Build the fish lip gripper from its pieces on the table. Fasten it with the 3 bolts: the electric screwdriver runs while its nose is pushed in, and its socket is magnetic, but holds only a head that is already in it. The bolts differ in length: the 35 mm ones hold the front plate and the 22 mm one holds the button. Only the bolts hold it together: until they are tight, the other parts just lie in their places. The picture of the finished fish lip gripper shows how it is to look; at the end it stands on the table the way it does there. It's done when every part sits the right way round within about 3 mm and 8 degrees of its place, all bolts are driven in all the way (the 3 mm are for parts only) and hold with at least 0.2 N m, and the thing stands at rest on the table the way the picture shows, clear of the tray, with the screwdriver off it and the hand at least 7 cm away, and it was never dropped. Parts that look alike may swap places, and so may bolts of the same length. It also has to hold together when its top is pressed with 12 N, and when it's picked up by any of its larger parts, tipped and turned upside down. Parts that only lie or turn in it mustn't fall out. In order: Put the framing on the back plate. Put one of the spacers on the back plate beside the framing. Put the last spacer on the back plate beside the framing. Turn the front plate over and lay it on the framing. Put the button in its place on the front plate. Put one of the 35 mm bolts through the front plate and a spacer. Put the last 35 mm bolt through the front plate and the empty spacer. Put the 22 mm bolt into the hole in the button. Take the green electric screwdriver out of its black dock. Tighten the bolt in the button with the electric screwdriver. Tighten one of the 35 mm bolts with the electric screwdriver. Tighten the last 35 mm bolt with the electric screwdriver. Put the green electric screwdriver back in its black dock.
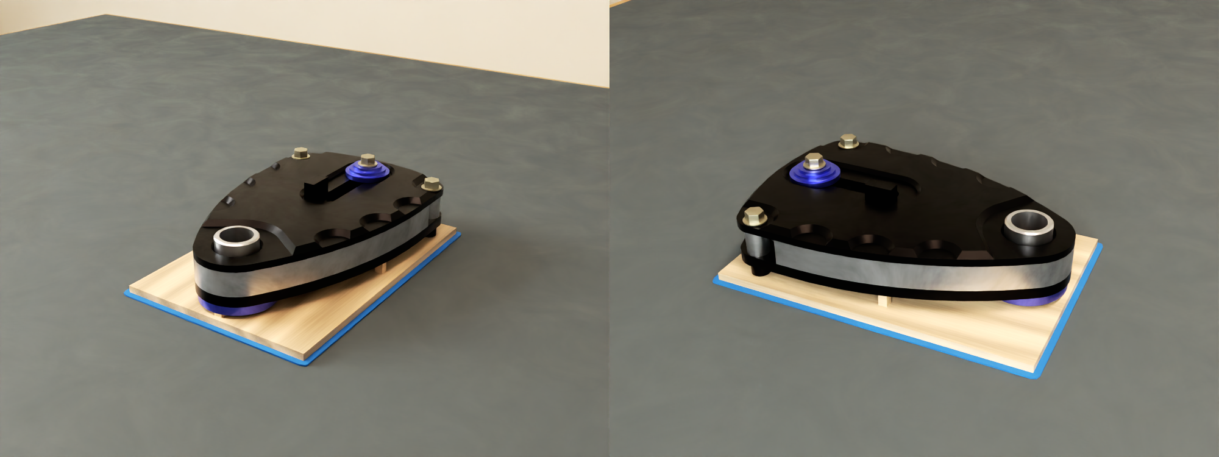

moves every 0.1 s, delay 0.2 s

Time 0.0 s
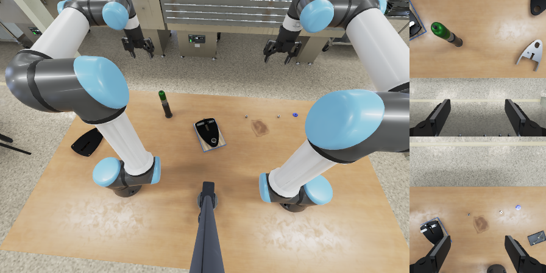C561 R585623417499600501600501492085 L418634443500600501400500508085

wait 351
L496502499499498500497
L487509496496494500500
L477515493493491500500
L471519491491488500500
L467521489490485499500
L466522490490485498500
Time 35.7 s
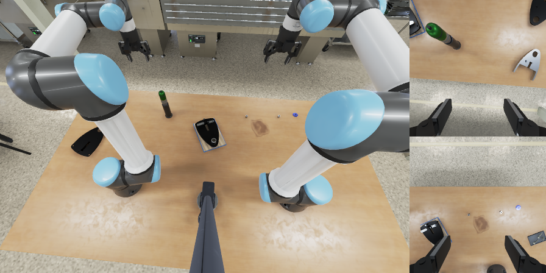C562 R586623414499600501600501491085 L412639440500600493400500499082

L467521491490486498500
L467522490490485498500
L467521489490485498500
L467519490490486497500
L466519490491485496500
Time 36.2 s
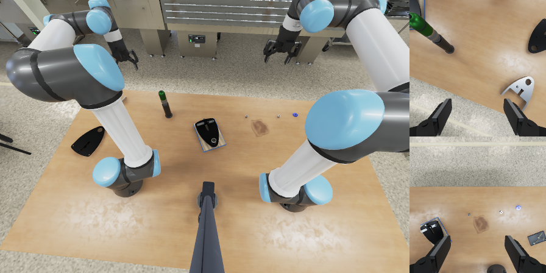C561 R585623417499600501600501492085 L392651435508597476405501469082

L466520489491485495500
L465520489491485495500
L464521490491485494500
L465521490492485494500
L467521490492486494500
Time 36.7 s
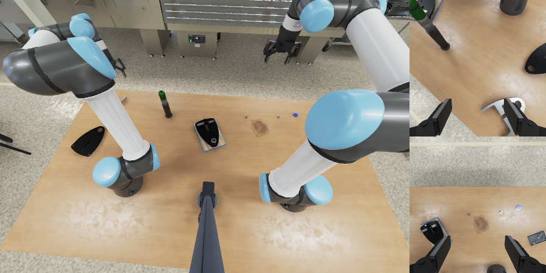C562 R586623414499600501600501491085 L374662428525590464417501444082

L466521491493486493500
L465522491493485492500
L466521490493485492500
L465522490494485492500
L467522490495486492500
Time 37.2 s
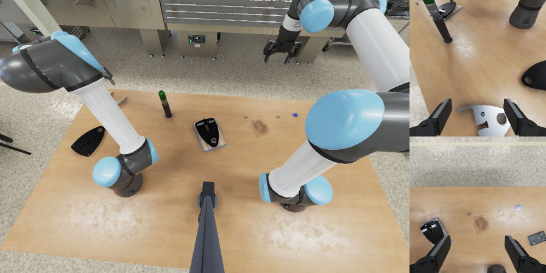C561 R585623417499600501600501492085 L354674424548580463437501422082

L472526491496488492500
L478528494497490494500
L487529497498494496500
L493526498499497498500
L498523499
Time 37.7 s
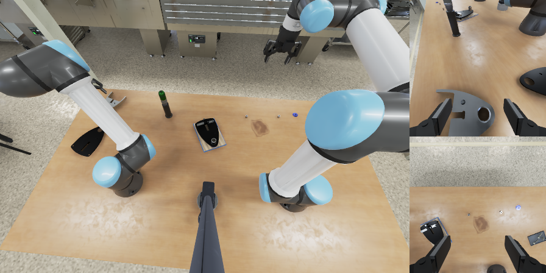C562 R586623414499600501600501491085 L340688419565569469456501410082

L500516500
hold
L500501500
hold
hold
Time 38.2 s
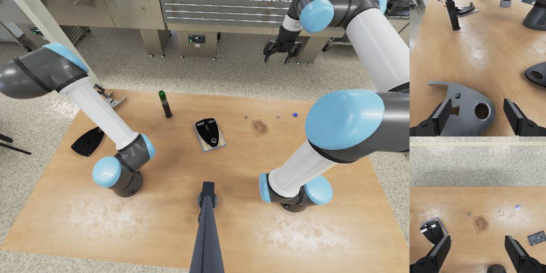C561 R585623417499600501600501492085 L338697419567568470458501409082

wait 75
L500503500
L499509501
L499515501
L500515500500499499500
L500512500
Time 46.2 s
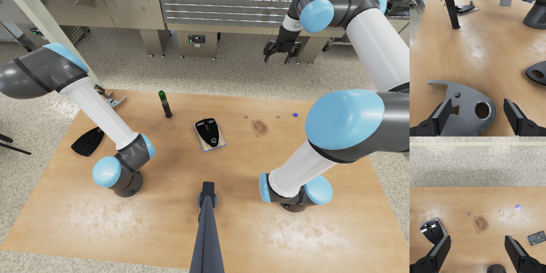C561 R585623417499600501600501492085 L338698419567568470458501409082

L500510500500500500500
L501508500
L500505500
hold
hold
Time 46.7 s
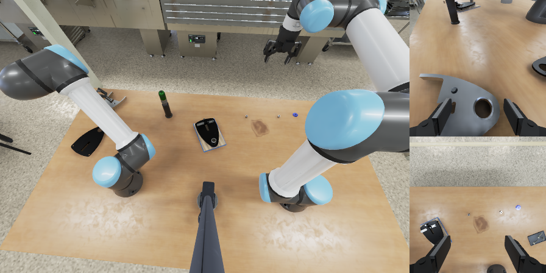C562 R586623414499600501600501491085 L339705419568567470458502409082

L500500500500500500460
L500500500500500500460
L500500500500500500460
L500500500500500500490
L500500500500500500490
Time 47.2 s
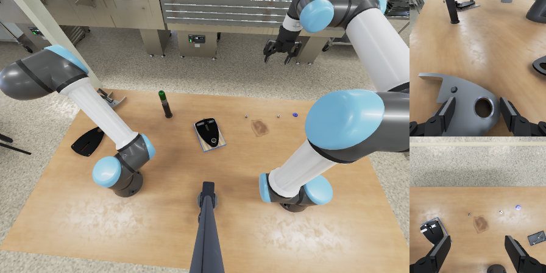C561 R585623417499600501600501492085 L338705419568567470458502409072

L500500500500500500490
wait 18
L500492500
L501481500
L504468498
L508462494500499500500
L517463489500498500500
L526467483500497500500
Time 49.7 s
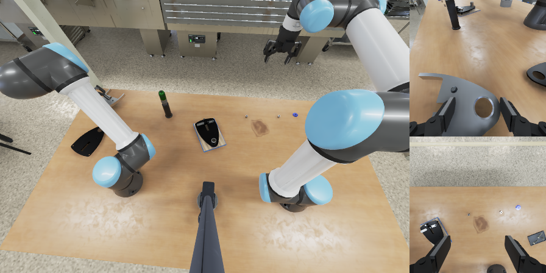C562 R586623414499600500600501491085 L340696418567568470458501409072

L532473478500496500500
L535478474501495500500
L537482471501495500500
L538483470500495500500
L539483471500495500500
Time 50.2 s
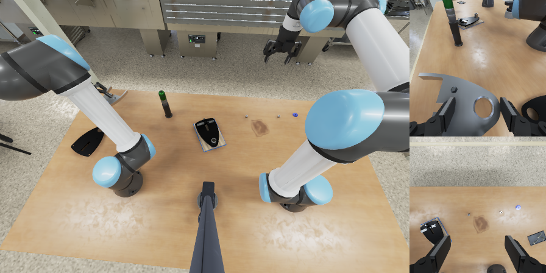C562 R586623414499600500600501491085 L356681406569568475465501406072

L539484471500495500500
L537483471500496500500
L536482471501496500500
L535481472501495500500
L535481472500495500500
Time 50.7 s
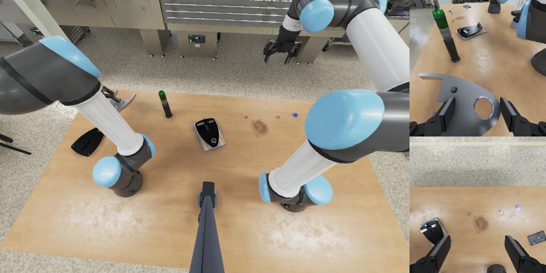C562 R586623414499600500600501491085 L378672390571568481474501404072

L536483472500495500500
L537485471500495500500
L538486472500496500500
L540487473500496500500
L542489475500495500500
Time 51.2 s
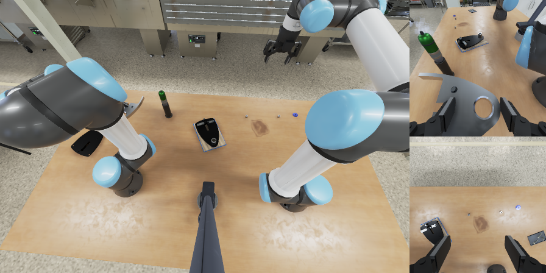C562 R586623414499600500600501491085 L398664373571569489484501401072

L542491477500494500500
L544492479500494500500
L544494481500495500500
L544498484500495500500
L546500487501494500500
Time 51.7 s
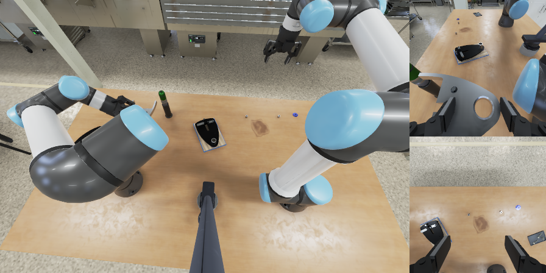C561 R585623417499600500600501492085 L422659361572570497495501400072

L547502489501494500500
L549505491501494500500
L549508494501493499500
L550510495501493500500
L549512498501493500500
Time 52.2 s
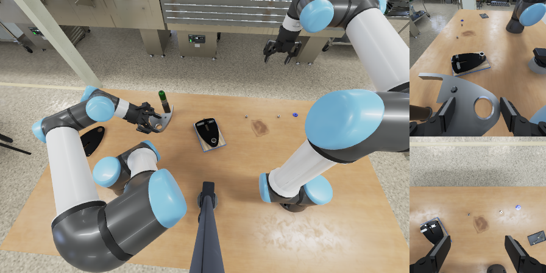C561 R585623417499600500600501492085 L448662355571570504506500400072

L549513500502493500500
L548512501502494500500
L548511501502493499500
L547512501502493499500
L548513500502494499500
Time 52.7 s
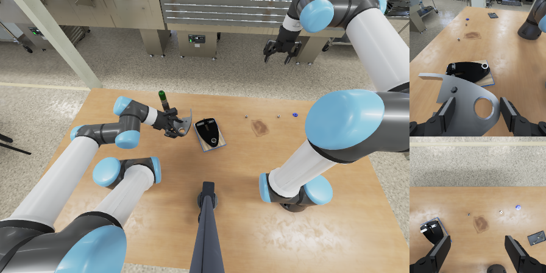C562 R586623414499600500600501491085 L475669353569572510516499401072

L548514500502494498500
L548515501501494498500
L547517500501494498500
L544517500501495498500
L535519500501496499500
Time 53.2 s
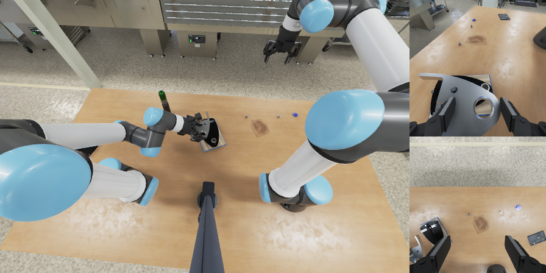C561 R585623417499600501600501492085 L500677354567572520529500404072

L522522501
L511522501501499499500
L505519501
L502513501
hold
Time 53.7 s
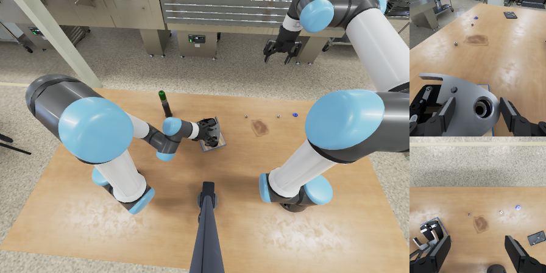C561 R585623417499600501600501492085 L514689354566571524534500406072

L500501501
hold
hold
hold
hold
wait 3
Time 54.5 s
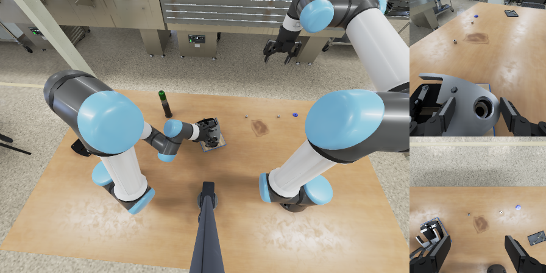C562 R586623414499600501600501491085 L515691352567570524533500406072

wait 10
L498500501500500500500
L497500503
L498501503500501500500
L499502501
L500503500
L500503500
L499503500
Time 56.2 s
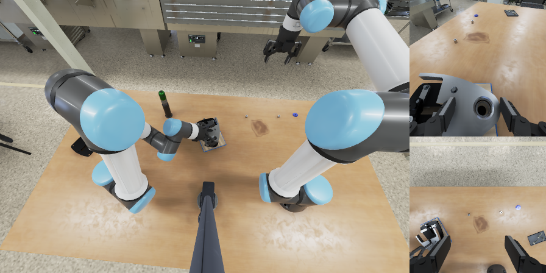C562 R586623414499600501600501491085 L514692353567571523532500405072

L499503499
L500504500
L500504500
L499504500
L499505500
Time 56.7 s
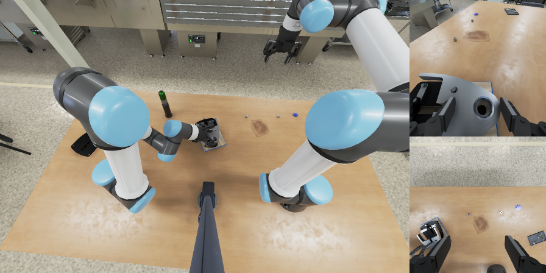C561 R585623417499600501600501492085 L513694355567571523533500406072

L500505500
L499504500
L500504500
L500505500
L500505500
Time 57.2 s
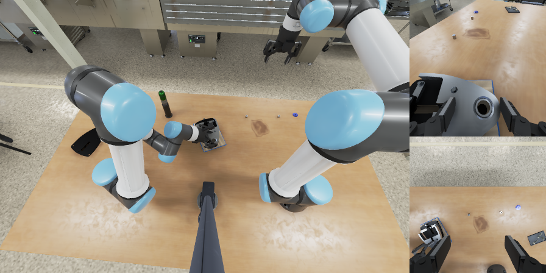C562 R586623414499600501600501491085 L514697353567570523532500405072

L500504501
L500503501
hold
L500502501
L500502501
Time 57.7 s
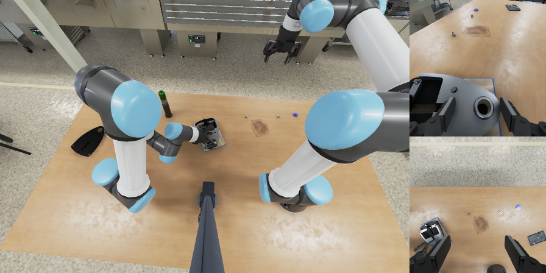C561 R585623417499600501600501492085 L513700355567571523533500406072

hold
L500501501
hold
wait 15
L500502501500500500514
L500502501500500500510
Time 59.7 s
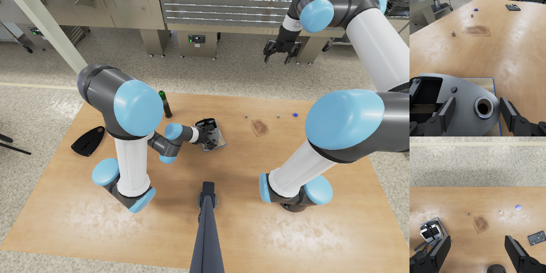C561 R585623417499600501600501492085 L513700355567570523533500406072

hold
hold
hold
hold
hold
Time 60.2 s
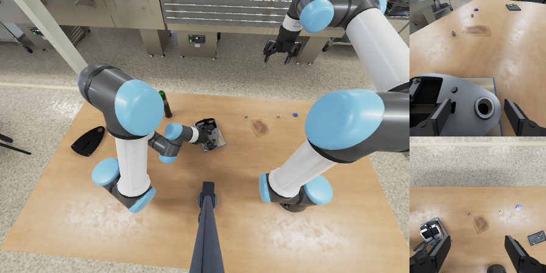C561 R585623417499600501600501492085 L513701355567570523533500406082

hold
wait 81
R500500500500500500460
R499507499500500500460 L500492500
R497516497500500500460 L500480500
R495522495500501500469 L497468501
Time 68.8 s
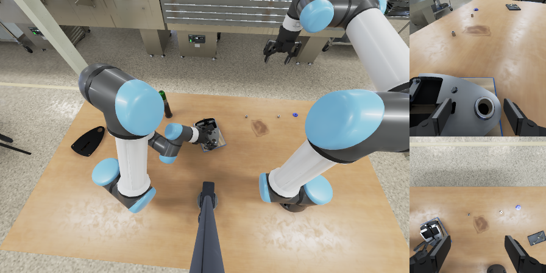C561 R585623417499600501600501492075 L513700355567571523533500406082

R494524495 L491462503500499501486
R494525496 L479464507500497501500
R495525496 L466471512500495501500
R495524495500501500500 L459477515500494501500
R496524495 L456482516501494501500
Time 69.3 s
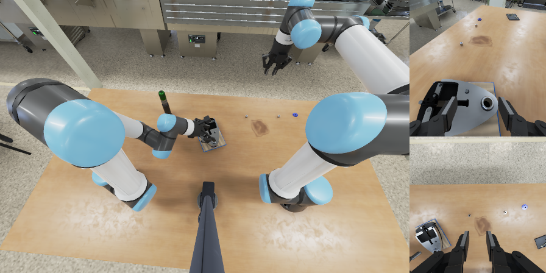C562 R583636412499600500600501490029 L507683356567570525535500406068

R496525495 L454484517501494501500
R495526495 L453484518501494501500
R494525495501501500500 L454483518501494501500
R494525494 L454483518501494502500
R493524494 L454483517500494502500
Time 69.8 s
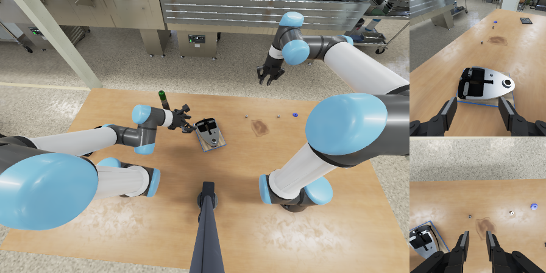C561 R579650412499600500599501490029 L482673367563570534546501411068

R493525494500501500500 L454483515500494502500
R494525495 L453483515501493502500
R495524496 L453485515501493502500
R495524496 L452487515500494502500
R495524496 L452489513500494501500
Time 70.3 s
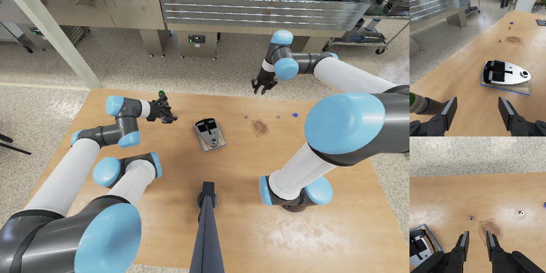C562 R577664406499600500599501487029 L457664374558570541555504416068

R495523496500501500500 L451490511500494501500
R495524495 L449491509500494502500
R495524495 L449494506500494502500
R495524495501501500500 L448496502500493501500
R495524495 L448500500500494501500
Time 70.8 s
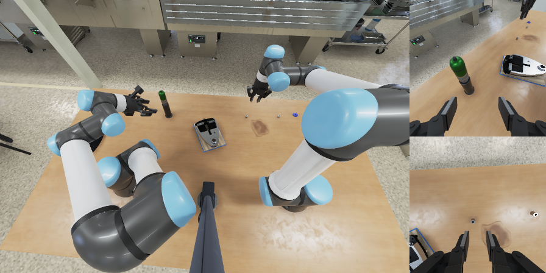C561 R573678406499600500599501487029 L429659381551570549565506424068

R495525495 L447503498500494501500
R495525495 L447506496500494501500
R496525495500501500500 L449509494500494501500
R496523495 L449512491500494501500
R497521495 L451513489500494501500
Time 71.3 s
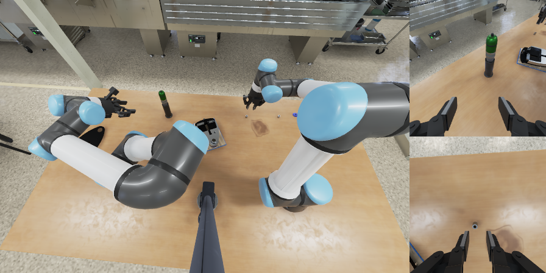C561 R570691404499600500599501486029 L401660380544570556574507433068

R498514497 L451513487500494501500
L451513485500495501500
L451514484499495501500
L452514486499494501500
L453514486500494502500
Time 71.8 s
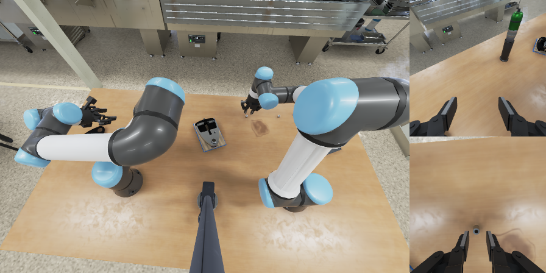C562 R570699400499600500599501485029 L375667372538570561580509440068

L453513485500494502500
L452514484500494501500
L452516484500494501500
L453517485500494502500
L453517485500494502500
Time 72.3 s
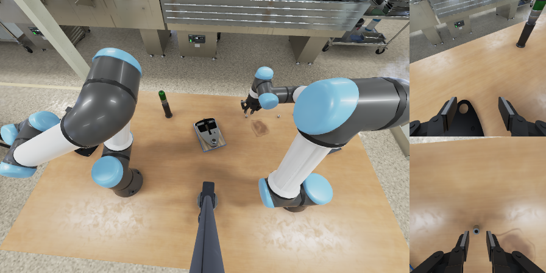C561 R569699402499600500599501486029 L349674365530570565586510450068

L456519486500494502500
L462522488500495502500
L471526491500496501500
L481529495500497501500
L490526498
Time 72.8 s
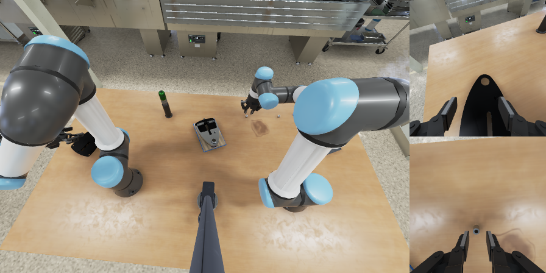C561 R569699402499600500599501486029 L326685357523570568590512458068

L496522498
L500514499
L501506500
hold
hold
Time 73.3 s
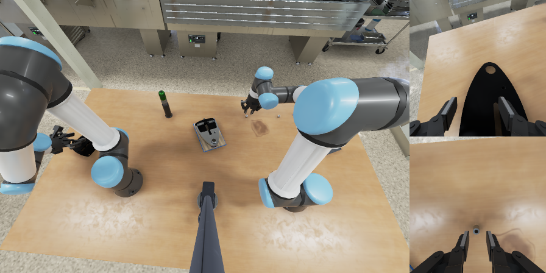C562 R570699400499600500599501485029 L323695356522570569590512459068

hold
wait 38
R499504501
R498511502
R498515501
R498513500
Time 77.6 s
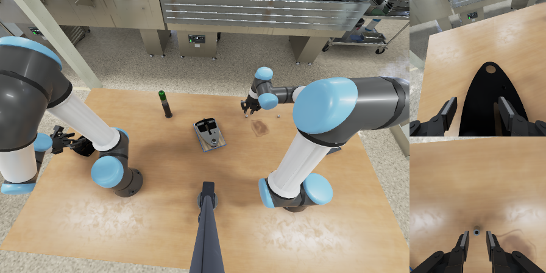C561 R569700403499600500599501486029 L322696356521570569591512460068

R499511500
R500509501
R500507500
hold
hold
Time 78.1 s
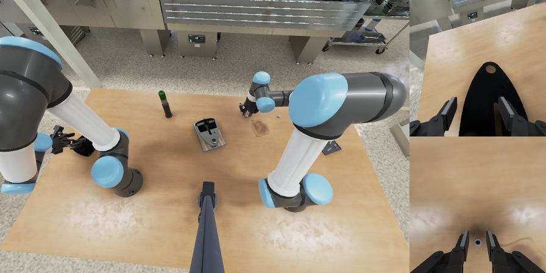C561 R568706403499600500599501486029 L322696356521570568591512460068

R500500500500500500480
hold
hold
hold
hold
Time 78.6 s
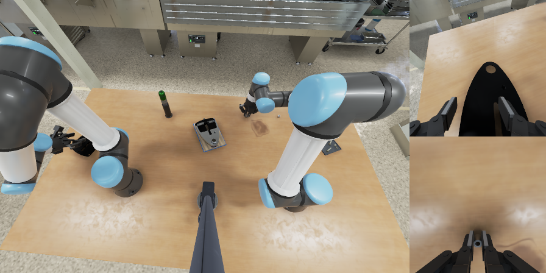C561 R568707403499600500599501486012 L322696356521570569591512460068

R500500500500500500496
R500500500500500500504
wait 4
R500498500
R500489500
R499478501
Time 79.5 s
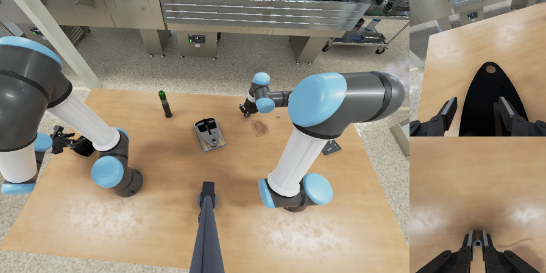C561 R568707403499600500599501486012 L322696356521570569591512460068

R494470500
R487466499
R476471496
R465478495
R458488493
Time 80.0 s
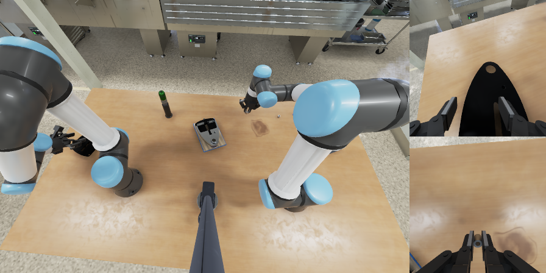C561 R565695403499600501599501486012 L322696356521570569591512460068

R455494493
R454498493
R454499493
R454498492
R454498492
